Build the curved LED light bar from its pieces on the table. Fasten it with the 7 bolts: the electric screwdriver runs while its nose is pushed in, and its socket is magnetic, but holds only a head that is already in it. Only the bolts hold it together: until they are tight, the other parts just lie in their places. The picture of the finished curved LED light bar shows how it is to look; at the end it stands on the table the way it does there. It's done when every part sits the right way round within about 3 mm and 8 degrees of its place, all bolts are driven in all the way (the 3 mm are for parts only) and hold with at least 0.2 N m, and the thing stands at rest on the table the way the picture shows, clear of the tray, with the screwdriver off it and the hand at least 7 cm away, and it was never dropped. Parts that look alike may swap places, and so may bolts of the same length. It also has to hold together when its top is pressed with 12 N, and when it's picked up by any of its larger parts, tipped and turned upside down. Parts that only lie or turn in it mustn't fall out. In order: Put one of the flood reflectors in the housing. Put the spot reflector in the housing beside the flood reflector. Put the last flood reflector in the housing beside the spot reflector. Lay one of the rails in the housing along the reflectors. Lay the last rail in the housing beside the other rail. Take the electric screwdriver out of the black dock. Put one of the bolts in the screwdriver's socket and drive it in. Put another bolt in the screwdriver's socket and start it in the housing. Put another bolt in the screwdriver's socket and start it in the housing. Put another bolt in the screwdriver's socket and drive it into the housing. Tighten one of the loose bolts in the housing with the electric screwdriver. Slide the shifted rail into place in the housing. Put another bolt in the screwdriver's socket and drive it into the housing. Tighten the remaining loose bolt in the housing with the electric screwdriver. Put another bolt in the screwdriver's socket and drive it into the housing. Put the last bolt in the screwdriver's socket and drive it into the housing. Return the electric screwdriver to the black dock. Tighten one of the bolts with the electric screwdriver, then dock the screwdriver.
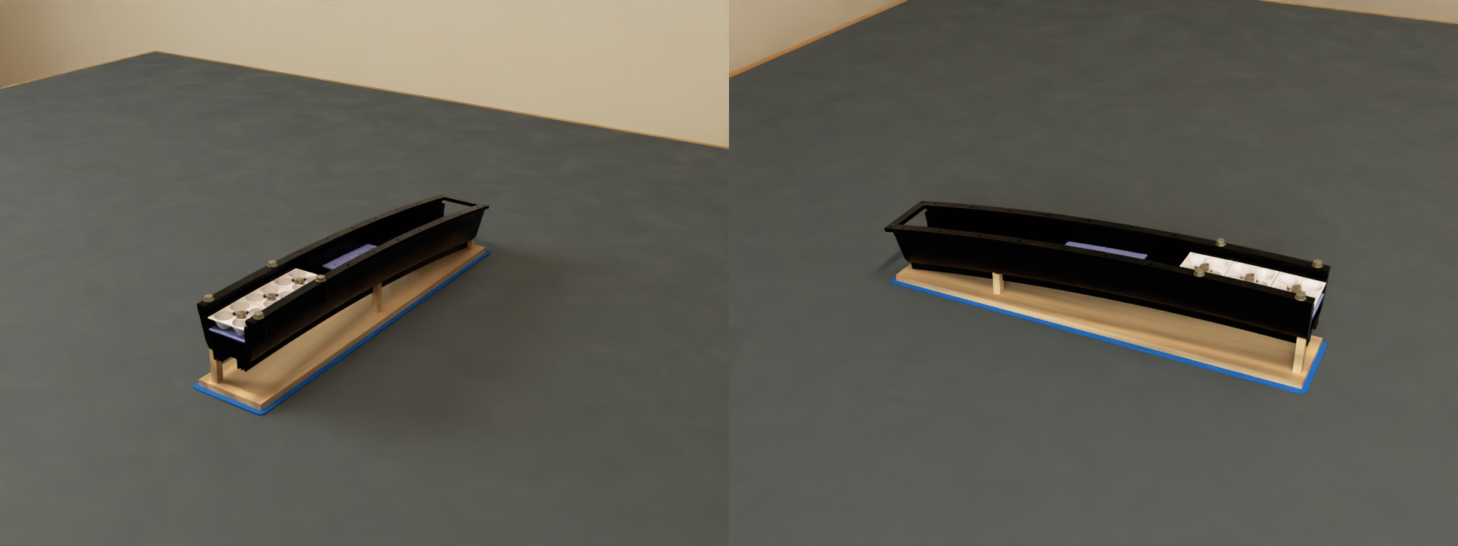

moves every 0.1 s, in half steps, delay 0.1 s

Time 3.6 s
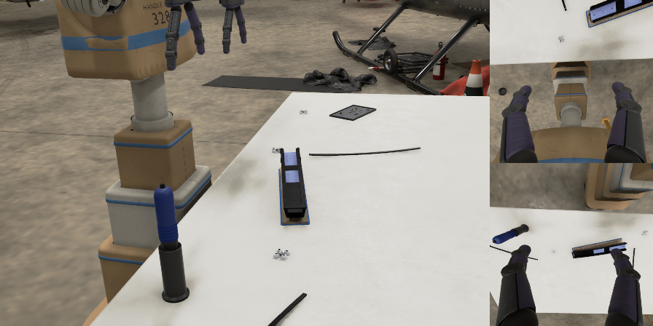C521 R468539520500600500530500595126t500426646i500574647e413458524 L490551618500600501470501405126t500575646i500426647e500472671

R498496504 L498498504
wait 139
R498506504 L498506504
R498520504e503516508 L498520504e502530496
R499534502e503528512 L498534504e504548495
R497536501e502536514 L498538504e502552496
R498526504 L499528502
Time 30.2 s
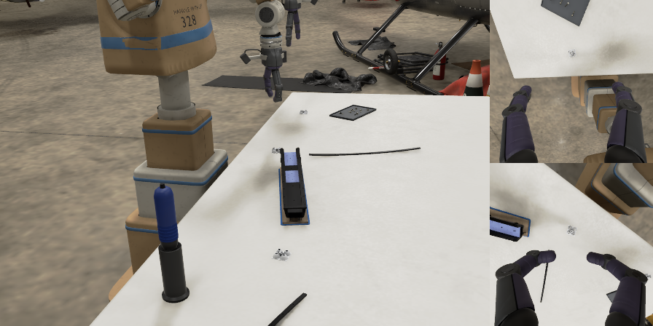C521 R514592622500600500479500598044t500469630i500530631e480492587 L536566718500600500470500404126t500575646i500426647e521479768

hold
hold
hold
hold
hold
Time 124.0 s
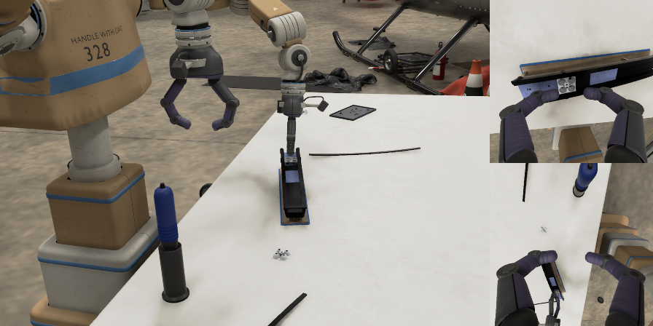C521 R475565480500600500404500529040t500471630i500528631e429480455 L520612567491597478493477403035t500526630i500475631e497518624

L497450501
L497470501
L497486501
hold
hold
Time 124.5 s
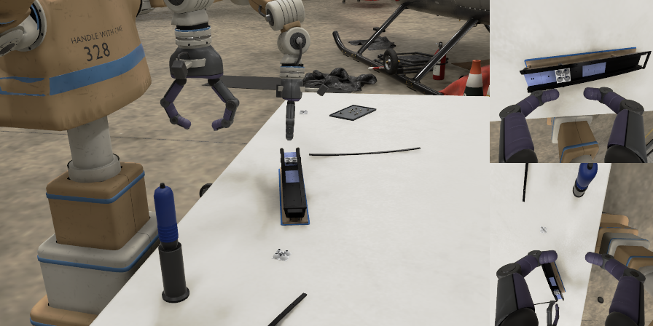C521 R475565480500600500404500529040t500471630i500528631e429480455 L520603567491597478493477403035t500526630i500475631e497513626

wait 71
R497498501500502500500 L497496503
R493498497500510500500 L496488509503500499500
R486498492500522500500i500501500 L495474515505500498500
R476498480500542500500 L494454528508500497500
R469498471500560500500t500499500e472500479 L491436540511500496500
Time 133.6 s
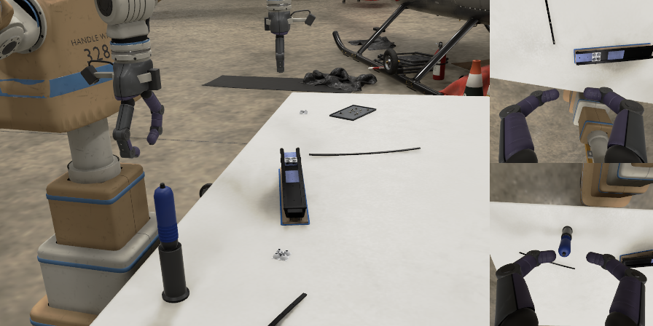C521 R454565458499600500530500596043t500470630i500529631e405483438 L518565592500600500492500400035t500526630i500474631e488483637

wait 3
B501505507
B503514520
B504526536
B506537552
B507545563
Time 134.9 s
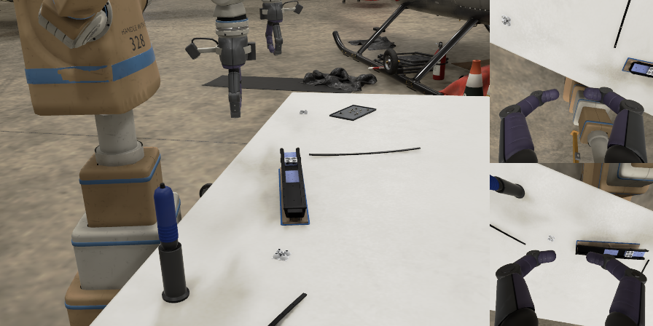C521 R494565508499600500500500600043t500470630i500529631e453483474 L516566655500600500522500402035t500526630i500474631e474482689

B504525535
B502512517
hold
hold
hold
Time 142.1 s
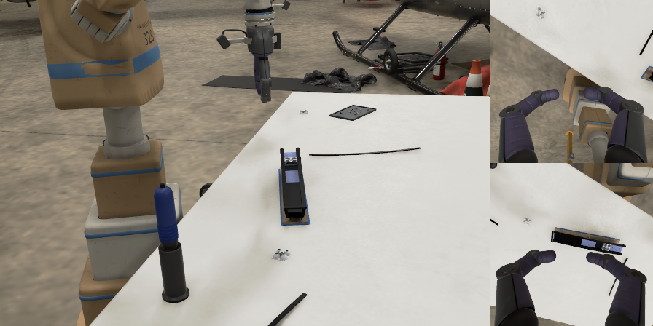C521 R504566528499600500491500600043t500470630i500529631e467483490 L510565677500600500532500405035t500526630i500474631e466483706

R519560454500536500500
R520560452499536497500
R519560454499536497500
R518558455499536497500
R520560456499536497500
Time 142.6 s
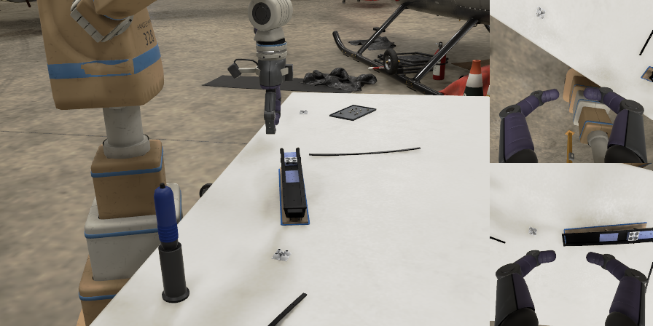C521 R510581517499600500520500598043t500470630i500529631e469493486 L511565676500600500532500405035t500526630i500474631e465483706

R517554462499532497500
R507530479501520498500
R501506494
hold
R497496503498500499500
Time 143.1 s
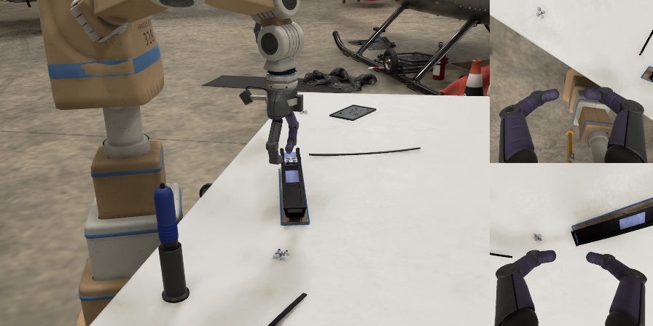C521 R513592509499600500541500591043t500470630i500529631e470500484 L511565676500600500532500405035t500526630i500474631e465483706

hold
hold
hold
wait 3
B501499497
B505497485
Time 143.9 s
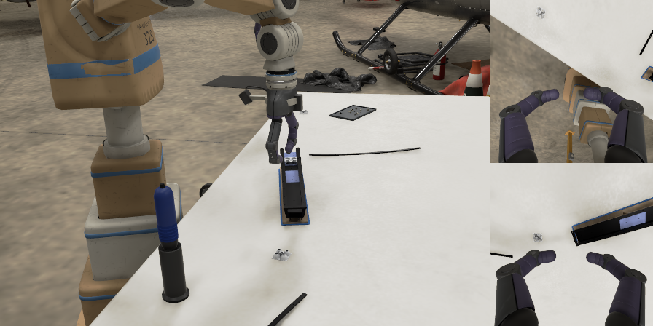C521 R513592509500600500541500591043t500470630i500529631e470500484 L511565676500600500532500405035t500526630i500474631e466483706

B509494471
B511493465
B510494471
R497496501
hold
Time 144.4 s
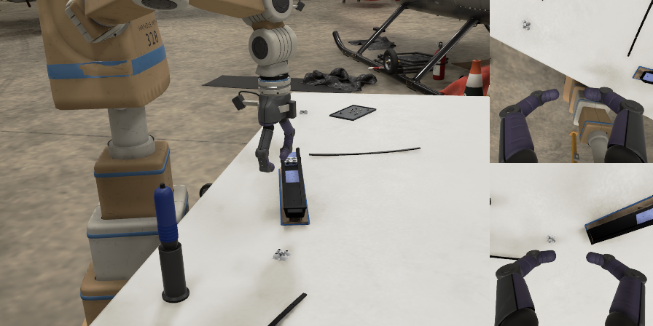C521 R509592498499600500549500587043t500470630i500529631e464500477 L521566665500600501523501403035t500526630i500474631e478483699

hold
hold
hold
hold
hold
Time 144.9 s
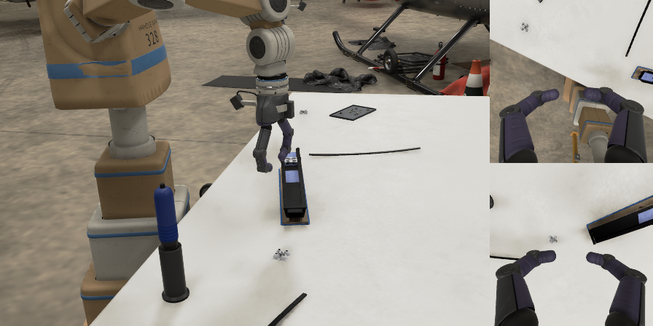C521 R509591498500600500549500587043t500470630i500529631e463500477 L521565665500600500523500403035t500526630i500474631e479483698

hold
hold
hold
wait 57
Rt500501500
R498500495
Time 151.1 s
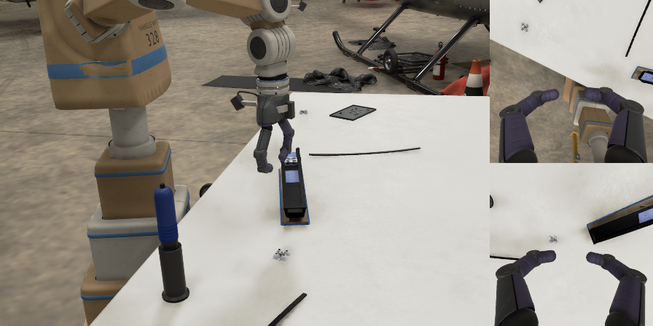C521 R509592498500600500549500587043t500470630i500529631e463500477 L521565665500600500523500403035t500526630i500474631e479483698

R498506486500498500500t500502500i500498500
R497518468500496500500t500503499i500496499
R496530450500494500500t500505498i500493497e493530486
R498542437500492500500t500509496i500487494e492544483
R498552436500490500500t500511496i500484493
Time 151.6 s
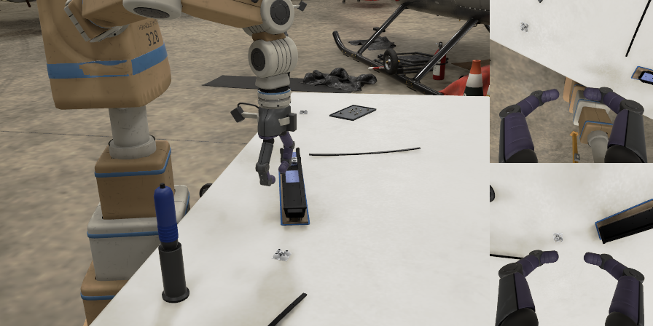C521 R509597490499600500546500589033t500475629i500524629e462503475 L521565665500600500523500403035t500526630i500474631e479482698

R497564448t500507499i500491498e501548494
R497572468499496497500t500495503i500508505
R497576483e510556502
R501570494
R497554501
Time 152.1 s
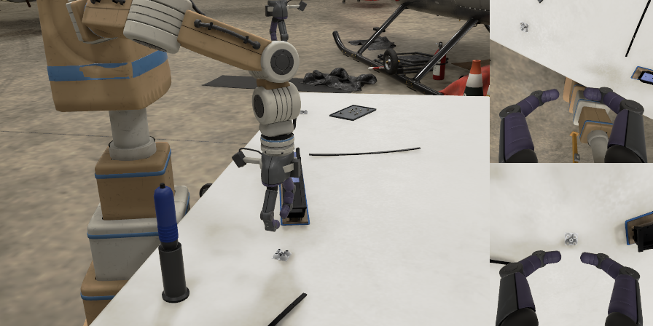C521 R509617479499600500542500591031t500476630i500523630e463518473 L521565665500600500523500403035t500526630i500474631e479483698

R498536504
R497516503
hold
hold
hold
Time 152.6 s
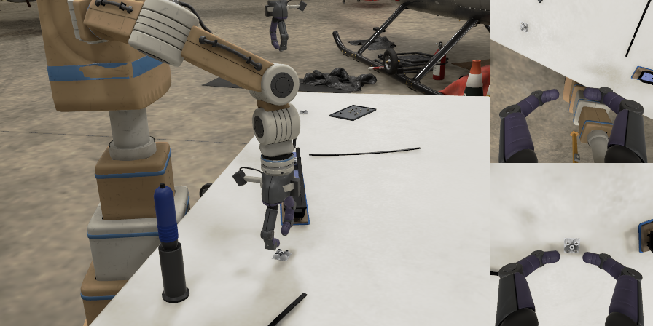C521 R509622479500600500542500591032t500475630i500524630e464521474 L521565665500600500523500403035t500526630i500474631e479483698

R499496502
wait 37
R497504501i500499500
R498522504497500501500
R498536504
R498536504
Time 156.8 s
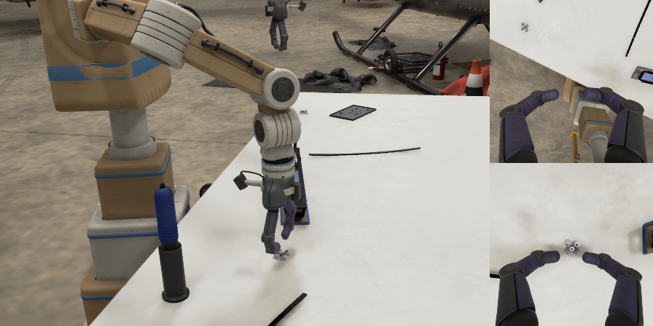C521 R509627480499600499542501591032t500475630i500523630e465523476 L521565665500600500523500403035t500526630i500474631e479483698

R497524501
hold
hold
hold
hold
hold
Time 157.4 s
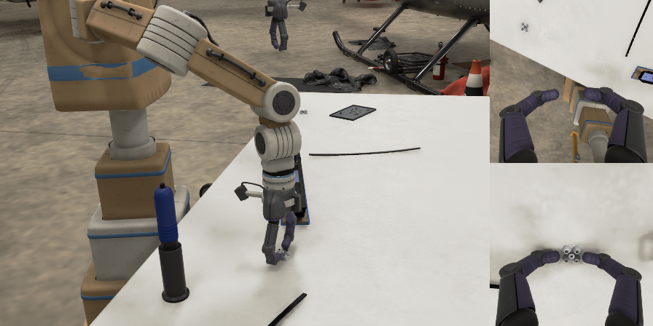C521 R509630480499600499542501591032t500475630i500523630e466525476 L521565665500600500523500403035t500526630i500474631e479483698

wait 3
R497500501500498500500
R497504501
R497506503
R497504503
R497504503t500501501i500501501
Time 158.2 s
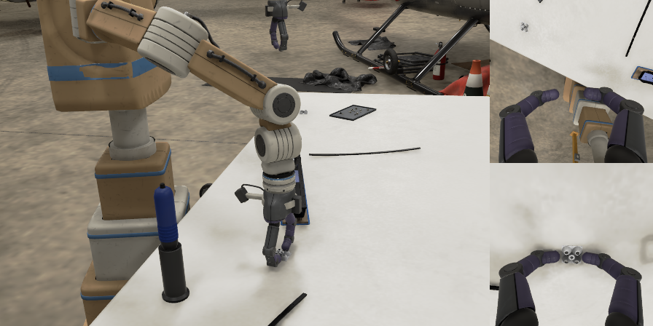C521 R509631480499600499541501591031t500475629i500523630e466526477 L521565665500600500523500403035t500526630i500474631e479483698

Rt500501501
R497502501
Ri500501502
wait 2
Ri500501502e496520500
Rt500501502
Ri500502503
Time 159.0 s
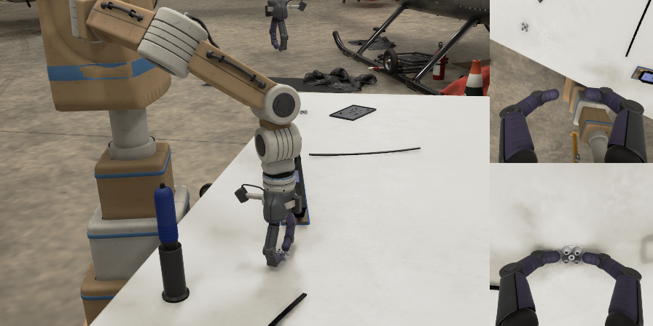C521 R509631480499600499541501591031t500476630i500523630e466527477 L521565665500600500523500403035t500526630i500474631e479483698

hold
Rt500501500i500499500
R497502503t500503499i500495499
Rt500505498i500492497
hold
Ri500496499
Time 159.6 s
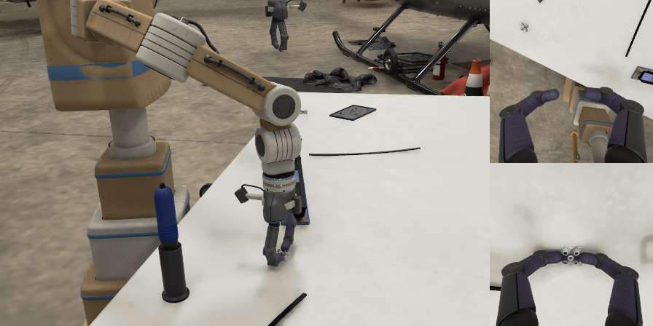C521 R509632480499600499541501591024t500479629i500519629e465528476 L521566665500600500523500403035t500526630i500474631e479483698

hold
Rt500502500i500497500
Rt500503500
R497502501i500496500
Ri500495499
Rt500504499i500494498
R497500501
Ri500494498
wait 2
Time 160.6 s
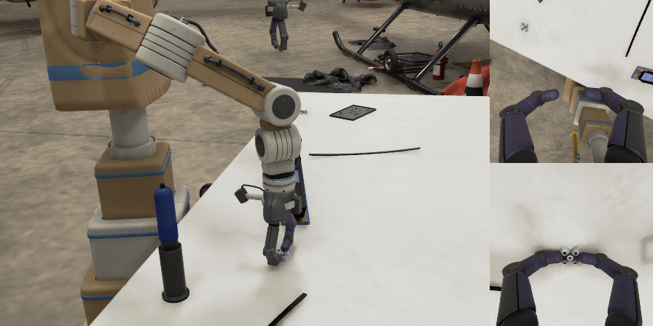C521 R509632479499600499541501591022t500480629i500518629e465528476 L521565665500600500523500403035t500526630i500474631e479483698

R498502504t500504499
hold
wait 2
Re486542498
R497500501i500495499
Ri500495499
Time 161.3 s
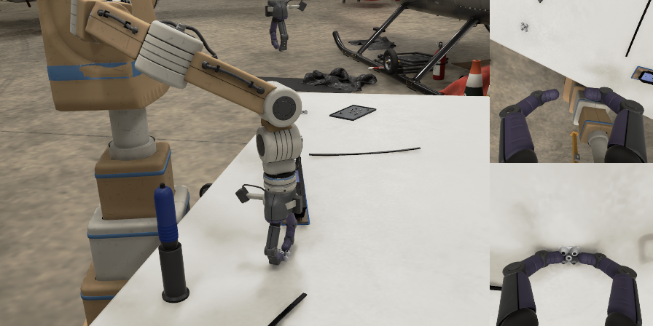C521 R509632480500600499541501591020t500481629i500517629e464530476 L521566665500600500523500403035t500526630i500474631e479483698

Rt500503499
Rt500502500i500495499
R496502500i500496500
Rt500501500i500497500
R496498500i500498500
R494494499
R496488500t500501500
R497480501
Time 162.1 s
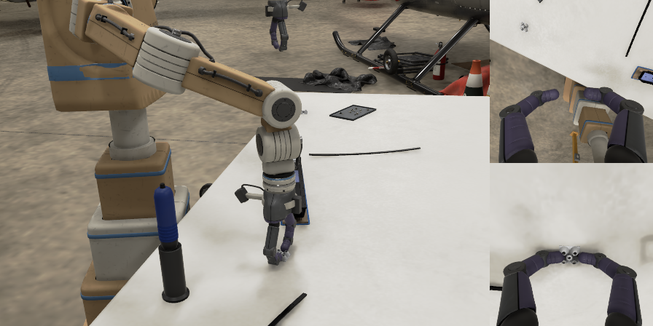C521 R509631479499600499541501591019t500482629i500517630e463532475 L521566665500600500523500403035t500526630i500474631e479483698

R498474504
R497476503
R497484503i500498500
hold
hold
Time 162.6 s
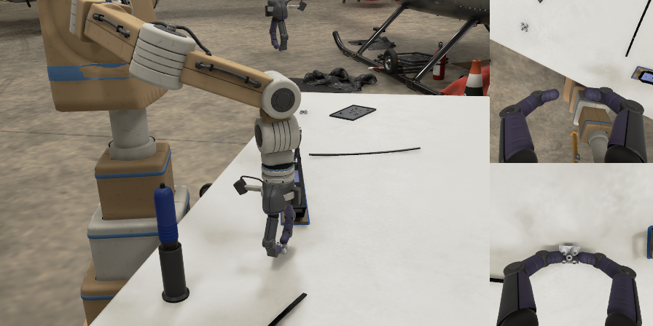C521 R509627480499600499541501591019t500482630i500517630e462530474 L521565665500600500523500403035t500526630i500474631e479483698

hold
hold
hold
hold
hold
hold
hold
hold
hold
hold
R497496501
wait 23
R497494501 L497498501498496499500
R499486502 L496500494494488499500e500498500
R499472502 L496504485487476501500i500501500
R499454502 L493508473477460503500
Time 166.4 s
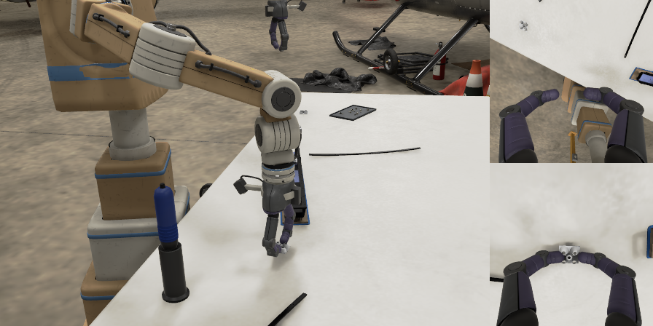C521 R509626480499600499541501591019t500482630i500517630e462530474 L521566664500600499526499404035t500526630i500474631e478483699

R499442502 L493512462471446506500t500499500
R497434501 L492514455465436510500
R498434504e500466496 L493516453463436514500t500499499i500502499
R498432510e504458500 L492518450461434518500t500499500i500501500e499552541
R499436517499496502500e507458503 L492518450463436523500i500501500
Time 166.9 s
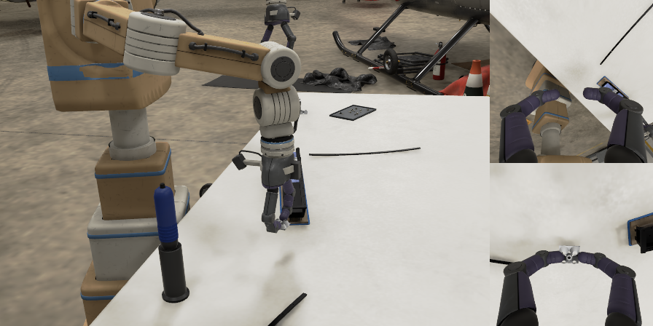C521 R509611480500600499541501591019t500482630i500517630e459521471 L520570652500595470572480434032t500525630i500476630e478495710

R501444531500486500500e514458508 L494514449462438527500t500498499i500504499e500554533
R500456544499474502500e517464512 L492520450462440531500t500496498i500507497
R502460558500462500500e523458517 L494512449460442535500t500500501i500500501
R499476561499458502500e526466521 L492522450462444540500t500501501
R502480564502458501500e528464526 L495516447461446542500i500497502
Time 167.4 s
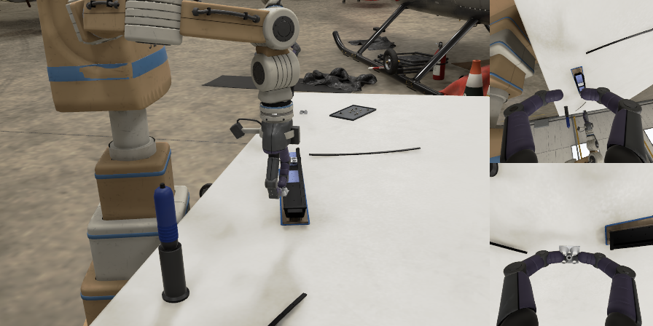C521 R509600488500600499525502597019t500482630i500517630e461513473 L519574639499583444598488482025t500522629i500481629e478507717

R498490563501460503500 L493522448462450544500
R500486564500460500500 L493516448461454546500t500499500
R501488566500460500500 L490516449462456551500
R503490567502462501500 L490518449463460553500
R504490568502462501500 L492518450462464555500t500499500i500501500
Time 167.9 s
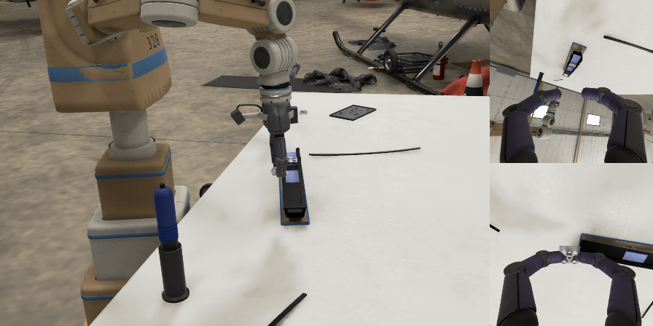C521 R510597505500600498489502599018t500482630i500517630e468507479 L517578624500560420592531523028t500523630i500478631e476525720

R505488566502460501500 L491520448460466559500
R504488563500460500500 L489520447461470561500i500502499
R502488564500462500500e533484539 L491520448461476561500i500501500
R501490566502460501500 L494520447460480563500i500502500
R500490564502460501500 L494518449463484562500t500497499i500504499
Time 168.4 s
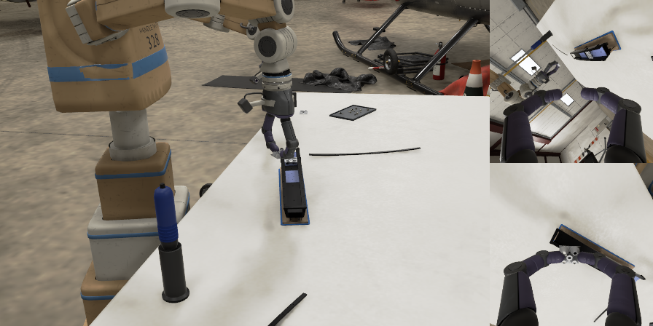C521 R511595522500600499455501589018t500482629i500516630e476504488 L516583610500530405554580526026t500522630i500479630e474545716

R502490564502460501500 L493520444464488565500t500496498i500507497
R502488564501462498500 L493516438466492559500t500499500i500499500
R501490566501462498500 L494512431472494547500t500501501
R502488564500460500500 L494506421485496524500
R502488564502460501500 L495500423
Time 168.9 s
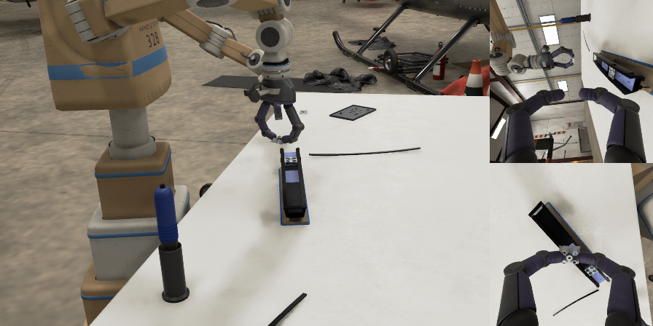C521 R512593538501600499427501568018t500482629i500516630e483502498 L515587595501501400503600501021t500520629i500482630e471563701

R502486564502460501500e519486555 L497498444
R501488566500460500500 L496498465e512500473
R503488565501462498500 L498498486
R504488563501462498500
R502490563500460500500
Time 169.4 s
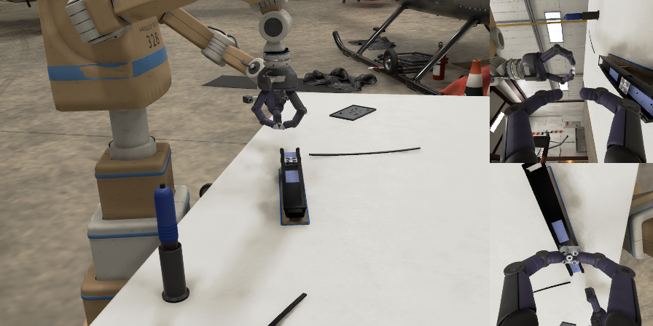C521 R513590555500600500408500538018t500482629i500516630e488498512 L515587582501499400500600499024t500520630i500480630e473565691

R502488563500462500500t500501500
R502488563501462498500
R499488555501468498500
R498490539503478499500t500501500
R499494522502486501500i500498500
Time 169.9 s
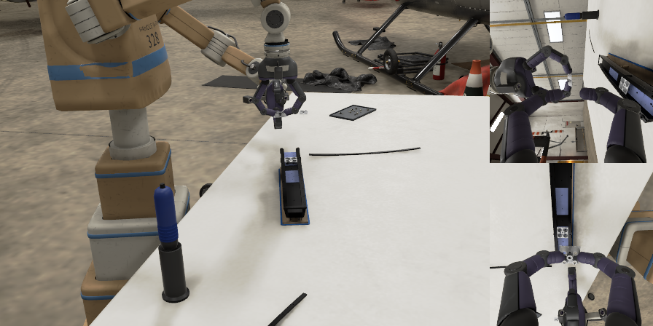C521 R514588571501600500400501505017t500482630i500516630e491497526 L515587582502499400500600499024t500520630i500480630e473565691

R499496508t500501500
hold
Rt500502499i500498499
hold
hold
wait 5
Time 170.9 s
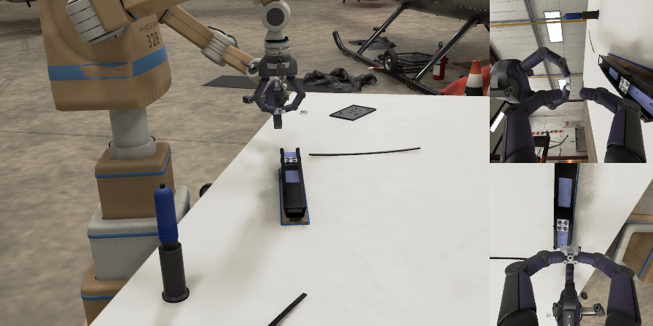C521 R514587574500600501400500499016t500483630i500515630e491497529 L515587582502499400500600499024t500520630i500480630e473565691

Rt500501500
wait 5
Rt500501500
hold
hold
hold
Ri500499500
hold
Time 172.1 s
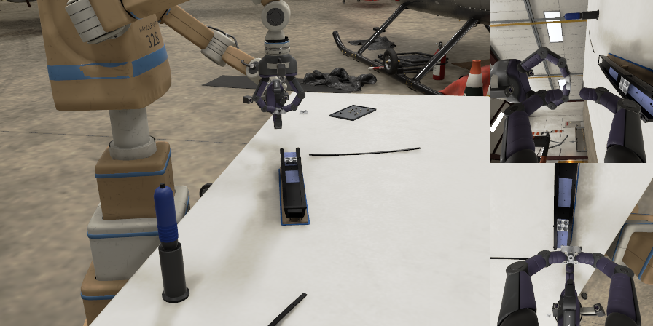C521 R514587573500600501400500499014t500485630i500515630e491497529 L515587582502499400500600499024t500520630i500480630e473565691

hold
hold
hold
hold
hold
hold
Ri500501500
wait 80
L497496497
L498494481
L498490466
L497490459
L497490463501500503500
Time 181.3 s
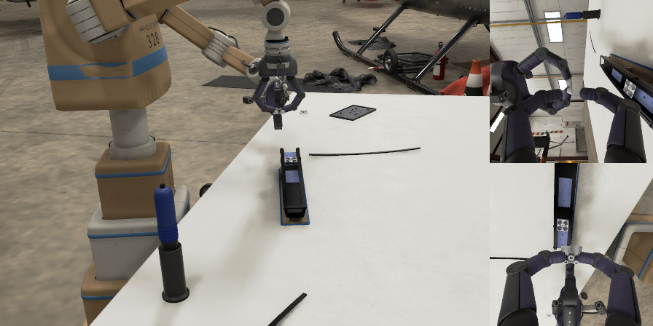C521 R514587574500600501400500499014t500485630i500515630e491497529 L515587578501499400500600499024t500520630i500480630e474566688

L495492467
L496494474500500500500
L497496483
L498496495
hold
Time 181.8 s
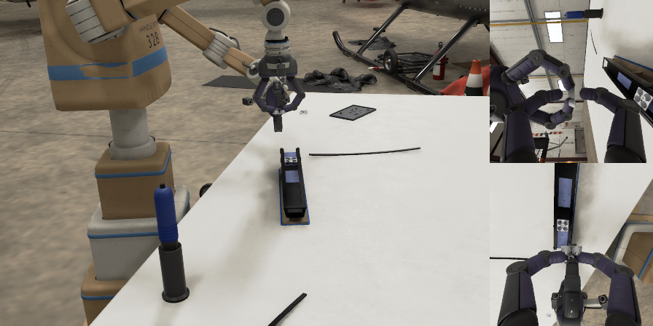C521 R514587573500600501400500499014t500485630i500515630e491497529 L514586571501499400499600499024t500520630i500480630e475566682

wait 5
L498496499
L499494497
hold
L500496500
hold
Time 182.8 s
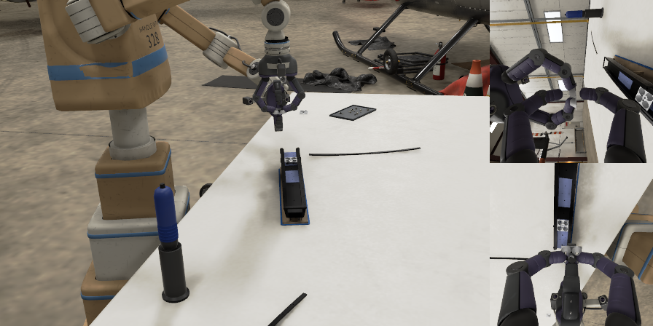C521 R514587573500600501400500499014t500485630i500515630e491497529 L515585570501499400499600499024t500520630i500480630e476565682

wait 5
Lt500499500i500501500
Lt500497499i500503499
hold
hold
Lt500499500
Li500501500
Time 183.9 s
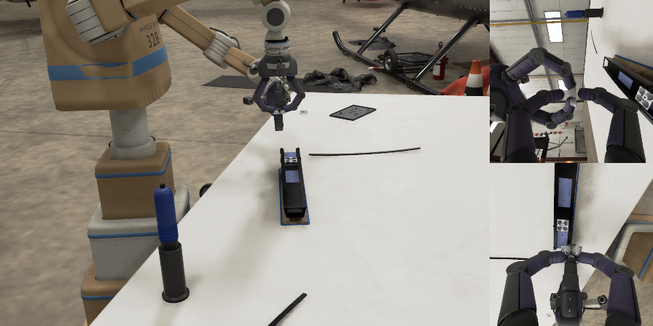C521 R514587573500600501400500499014t500485630i500515630e491497529 L515585571501499400499600499017t500517629i500483629e476565682

Lt500499500
Lt500499500i500501500
Lt500499500i500501500
Lt500499500i500501500
Lt500499500i500501500
Lt500499500i500501500
Lt500499500i500501500
Lt500499500i500501500
Li500501500
Lt500499500i500501500
Li500501500
Lt500499500i500501500
Li500501500
Lt500499499i500501500
Li500501500
Lt500499500i500501500
Li500501500
Lt500499500
Lt500499500i500501500
hold
Lt500499500i500501500
hold
Lt500499500i500501500
hold
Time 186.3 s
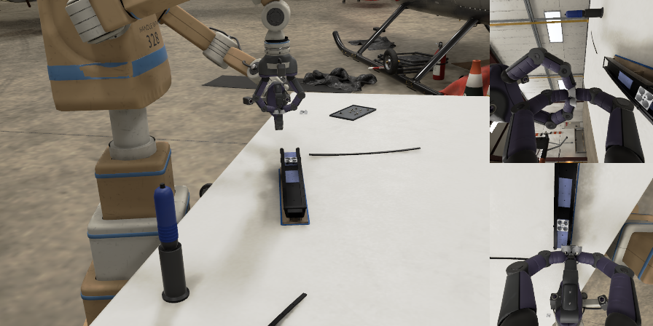C521 R514587573500600501400500499014t500485630i500515630e491496529 L515585571501499400499600499006t500512629i500489629e476565682

Lt500499500
Li500501500
hold
Lt500498499
hold
hold
Li500501500
hold
hold
Lt500498500
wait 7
Rt500499500
Rt500498500i500502500
Rt500496501i500504501
Rt500495501i500505501
Rt500495501i500504501
hold
